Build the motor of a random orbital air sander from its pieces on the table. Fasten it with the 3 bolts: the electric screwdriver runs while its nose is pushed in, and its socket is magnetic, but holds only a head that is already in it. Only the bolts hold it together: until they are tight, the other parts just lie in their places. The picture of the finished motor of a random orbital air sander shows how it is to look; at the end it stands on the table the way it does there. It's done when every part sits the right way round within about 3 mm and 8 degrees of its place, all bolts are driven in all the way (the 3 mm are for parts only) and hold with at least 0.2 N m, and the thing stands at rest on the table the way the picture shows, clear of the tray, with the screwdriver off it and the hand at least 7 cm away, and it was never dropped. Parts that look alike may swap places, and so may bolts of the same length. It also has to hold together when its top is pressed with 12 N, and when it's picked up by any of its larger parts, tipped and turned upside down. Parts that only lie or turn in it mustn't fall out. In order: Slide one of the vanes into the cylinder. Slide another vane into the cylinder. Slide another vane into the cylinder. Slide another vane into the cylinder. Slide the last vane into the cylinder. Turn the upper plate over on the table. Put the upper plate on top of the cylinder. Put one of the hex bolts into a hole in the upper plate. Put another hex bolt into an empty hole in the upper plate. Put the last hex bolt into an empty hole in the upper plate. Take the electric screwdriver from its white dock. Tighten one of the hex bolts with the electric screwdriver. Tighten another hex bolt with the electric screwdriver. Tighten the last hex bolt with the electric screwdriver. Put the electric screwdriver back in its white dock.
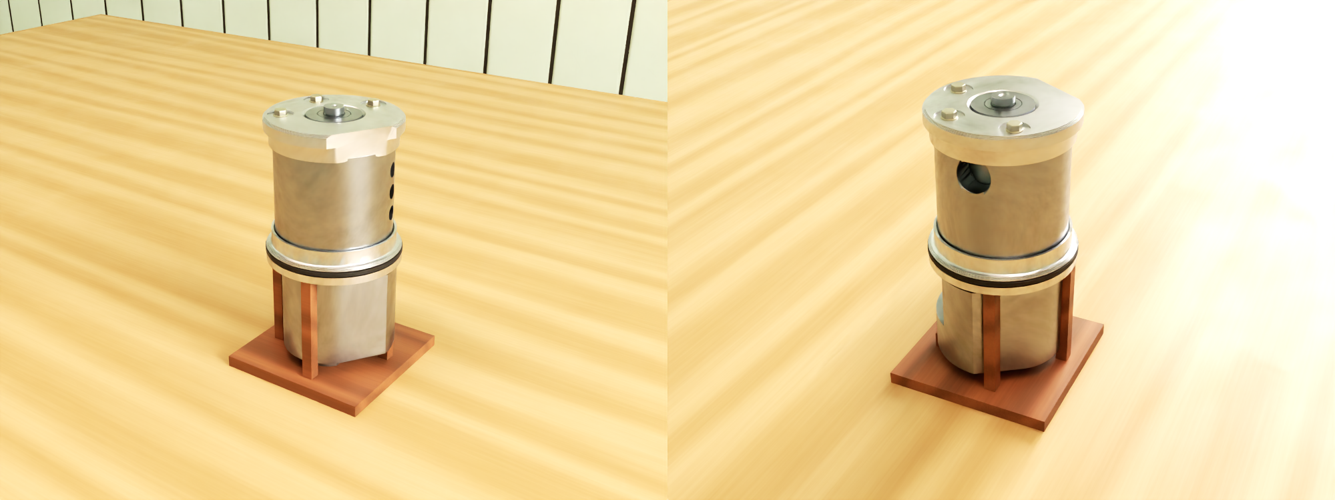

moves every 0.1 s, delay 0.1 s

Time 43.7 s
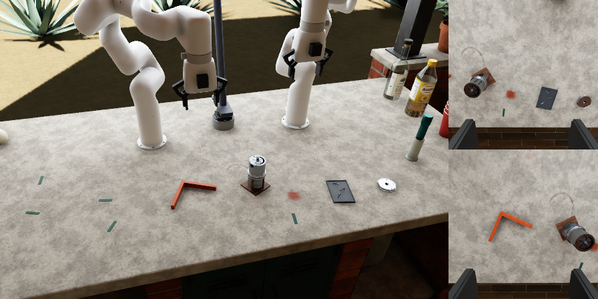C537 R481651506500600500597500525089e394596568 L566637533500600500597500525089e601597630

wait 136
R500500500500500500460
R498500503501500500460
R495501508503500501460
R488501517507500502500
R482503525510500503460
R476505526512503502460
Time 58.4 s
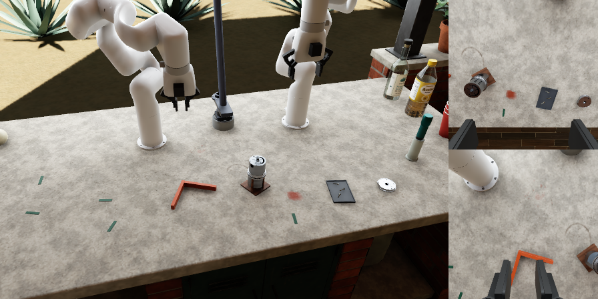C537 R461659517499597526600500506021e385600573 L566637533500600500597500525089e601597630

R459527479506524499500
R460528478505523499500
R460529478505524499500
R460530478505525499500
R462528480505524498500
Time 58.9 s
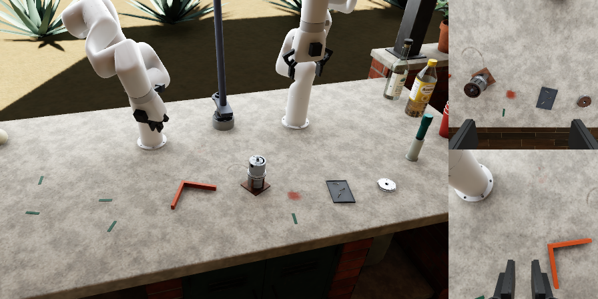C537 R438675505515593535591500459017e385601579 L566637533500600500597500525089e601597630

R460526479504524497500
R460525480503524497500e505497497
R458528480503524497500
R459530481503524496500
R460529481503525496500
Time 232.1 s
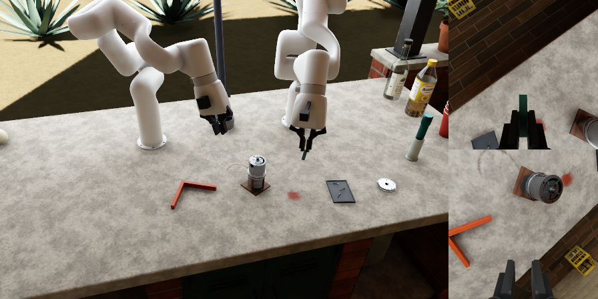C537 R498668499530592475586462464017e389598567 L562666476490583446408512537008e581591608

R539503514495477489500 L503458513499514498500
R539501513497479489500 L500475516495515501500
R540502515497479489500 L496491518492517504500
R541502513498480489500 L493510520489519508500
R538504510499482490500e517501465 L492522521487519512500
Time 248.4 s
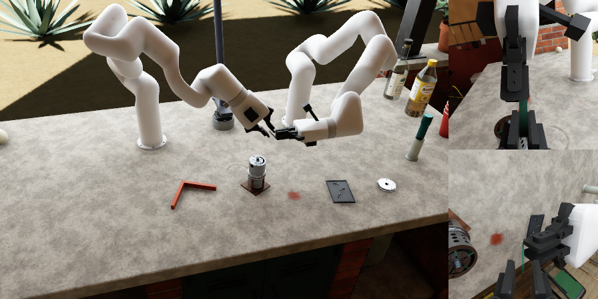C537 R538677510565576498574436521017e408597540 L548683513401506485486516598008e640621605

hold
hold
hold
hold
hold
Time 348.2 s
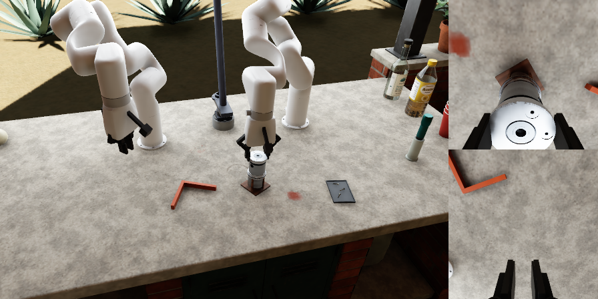C537 R424668472500600500452500412017e382602569 L528697500499600495403497477061e535606606

L499502499503500498500
L499503499
L499503499
L499502499
L499502499
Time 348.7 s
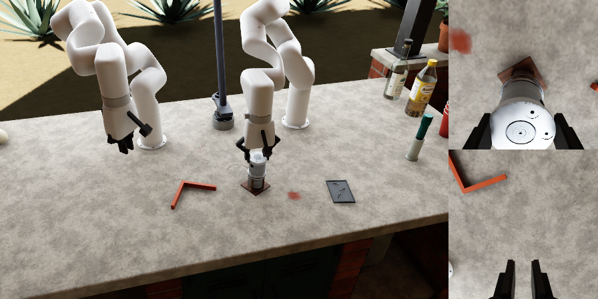C537 R424668472500600500452500412017e382602569 L528698500501600499403501477061e534608603

hold
L500501499
L500501500
hold
hold
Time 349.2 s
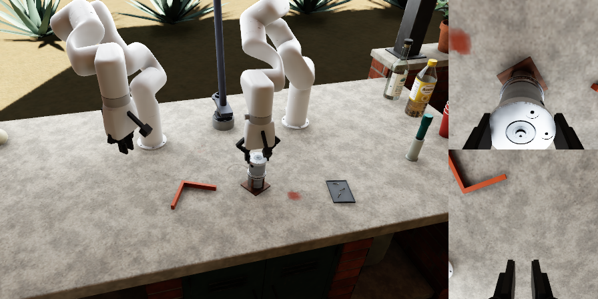C537 R424668472500600500452500412017e382602569 L528699500501600499403501477061e533608603

hold
hold
hold
hold
L500501500500500500515
L500501500500500500512
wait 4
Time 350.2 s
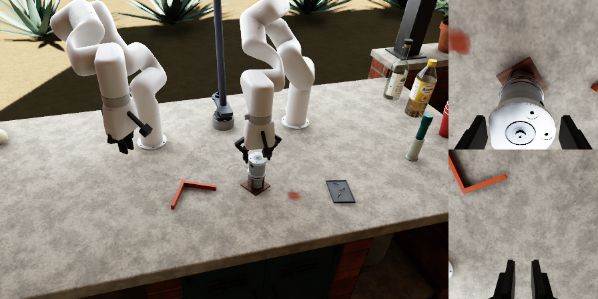C537 R424668472500600500452500412017e382602569 L528699500501600499403501477073e533608603

L500499500
L500495500
L501489499
L501484499
L500484499
L498489500
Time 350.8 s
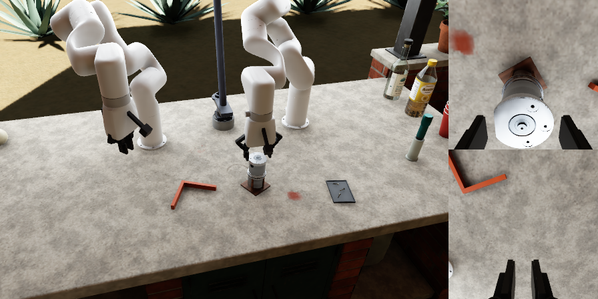C537 R424668472500600500452500412017e382602569 L529695500501600498403500477073e535607604

hold
hold
hold
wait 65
L500499500
L500496500500501500500
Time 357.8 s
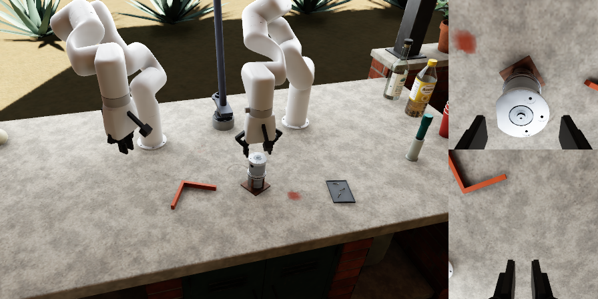C537 R424668472500600500452500412017e382602569 L528693500501600499403501477073e535606604

L502493500499502500460
L507491500498505500460
L513491500498510500460
L519492499496515500500
L524496499494520499460
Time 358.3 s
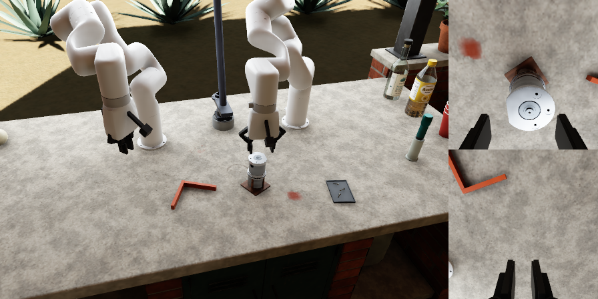C537 R424668472500600500452500412017e382602569 L532689500500600496401500488062e538604606

L528500500493523500460
L531502499493524501464e520489508
L534503499493524501500
L533504499493525502500
L533504500494524502500
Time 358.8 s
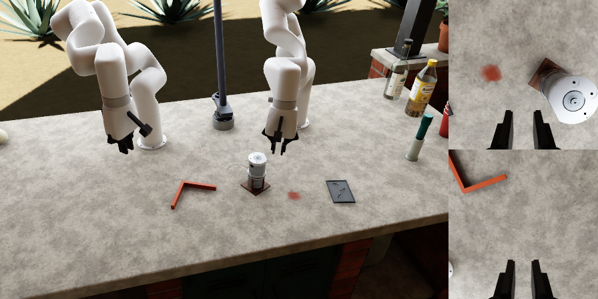C537 R424668472500600500452500412017e382602569 L549689499494598483406500534012e551597611

L531504501494524503500
L532503500494524504500
L535503499494523505500
L534505500494522505500
L538509502493520506500
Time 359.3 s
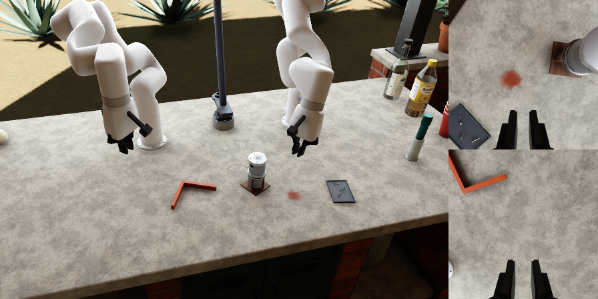C537 R424668472500600500452500412017e382602569 L567691500479595478428500569012e563593609

L541512501492515509500
L548517500491510511500
L550524500490505513500
L548528499489502515500
L552531499489500515500
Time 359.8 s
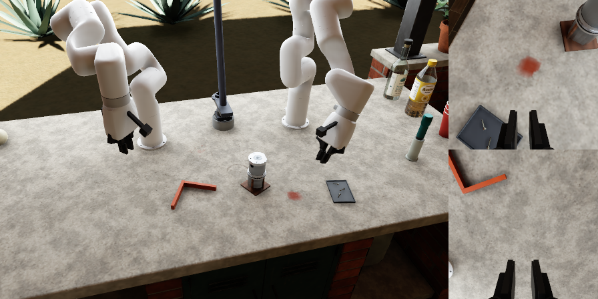C537 R424668472500600500452500412017e381602569 L587700500459586469440500580012e576591602

L550530499489500515500
L545530500490500513500e559516477
L539531500491499511500
L525527499493500508500
L513523500496500505500
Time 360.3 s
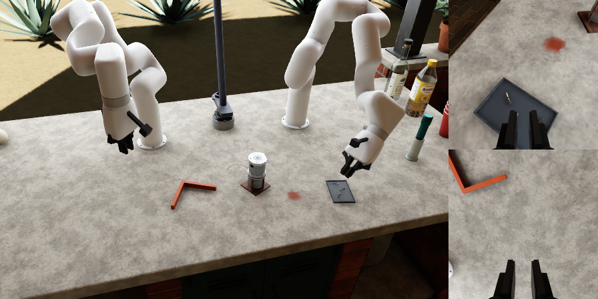C537 R424668472500600500452500412017e381602569 L610716500441567456440500580012e604598589

L505515499498500502500
L501510499
hold
hold
hold
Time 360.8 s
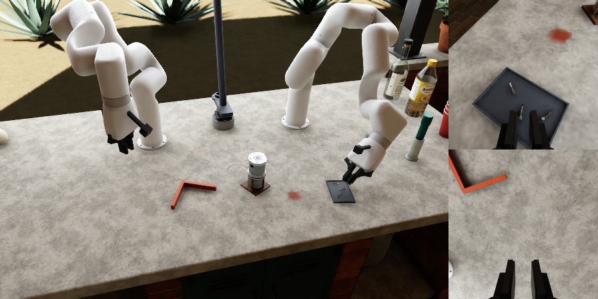C537 R424668472500600500452500412017e382602569 L612722500439564454440500580012e614603586

hold
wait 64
L499501499500502500500
L498502498500504500500
L497503496500506501500
L497503496500506500500
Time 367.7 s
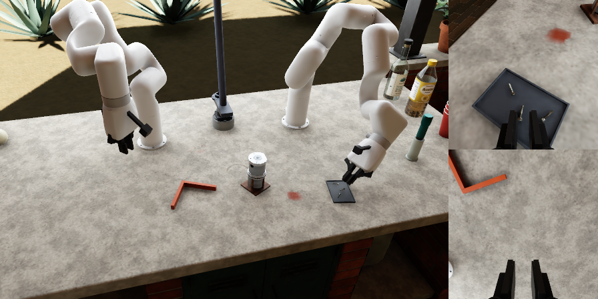C537 R424668472500600500452500412017e382602569 L612722499438565456442501582012e614603585

L497504497500505500500
L496504497500505500500
L496505497500505500500
L496503496500505500500
L496504497500505500500
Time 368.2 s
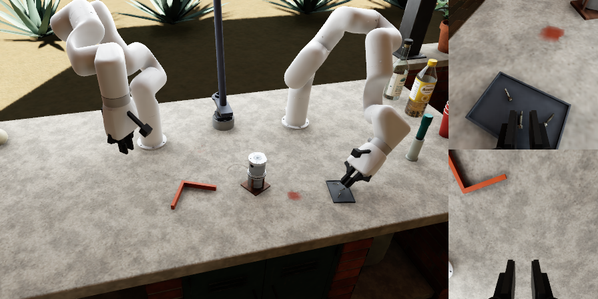C537 R424668472500600500452500412017e382602569 L610724497434564462451500587012e617606582

L497504498
L498503498500502500500
L499502498
hold
L499502500
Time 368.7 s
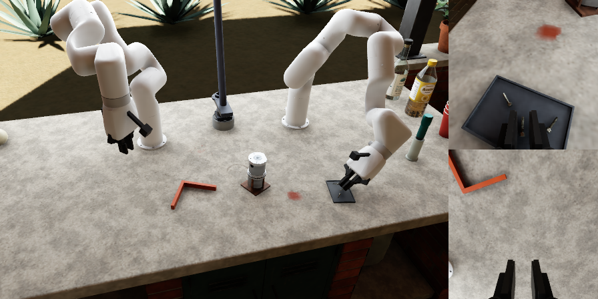C537 R424668472500600500452500412017e382602569 L609726496432564466455500589012e618608580

hold
L500501500
hold
L501501500
hold
L500500500
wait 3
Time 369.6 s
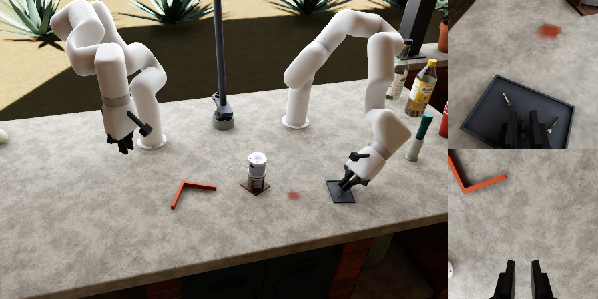C537 R424668472500600500452500412017e382602569 L609726496432564466455500589012e619608580

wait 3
L500500500500500500494
L501500500500500500494
L501500501500500500494
L501500500500500500492
L500500500
hold
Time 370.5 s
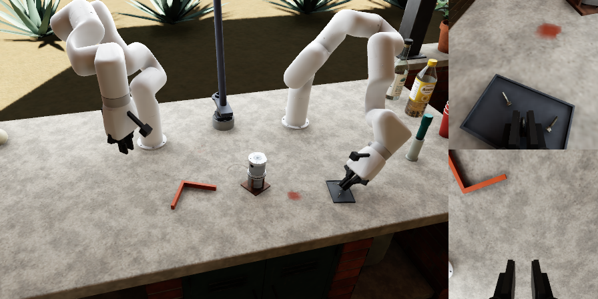C537 R424668472500600500452500412017e382602569 L609726496432564466455500589006e619608580

hold
L500499500
L500497500
L500493500
L500491500
L500493500
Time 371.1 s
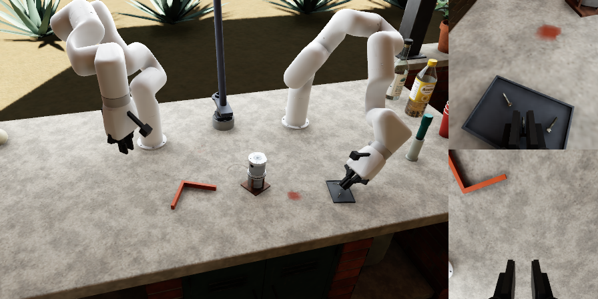C537 R424668472500600500452500412017e382602569 L609724496432564466455500589006e617607581

L500497500
hold
hold
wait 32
L499499500
L498494501
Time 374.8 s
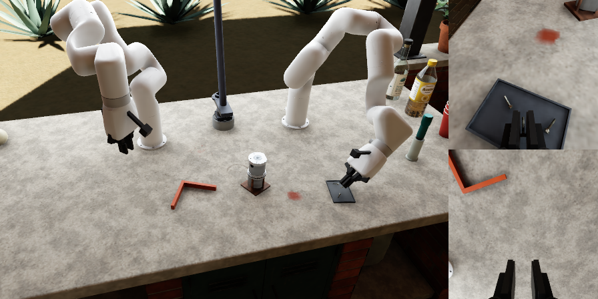C537 R424668472500600500452500412017e382602569 L609723496432564466455500589006e617607581

L495487502
L489479504
L479474508
L470469511
L463468514
